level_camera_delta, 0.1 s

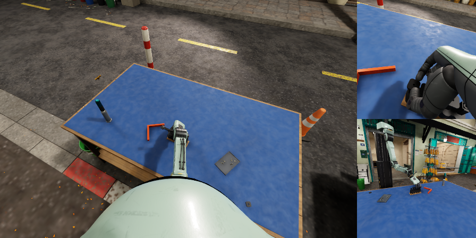R -53 909 587, -42 90 15, 41 4 91, 10, tips 23 35 129, 24 74 131, 8 54 77, -14 51 69. Base. Camera 990, 0 79 61, 100 0 0

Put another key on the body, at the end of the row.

R499501500500498500490t500503498i501495498m500499500r500500500 B500500500
